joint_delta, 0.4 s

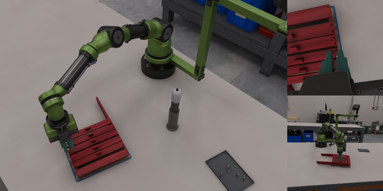R joints -6 63 20 41 -40 90 -84, 583 154 79, 2 8 -100, 97 -25 0, 11. Camera 744 731 910, -45 -51 -73, -75 67 0

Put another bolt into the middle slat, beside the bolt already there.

R464372507649509460588500
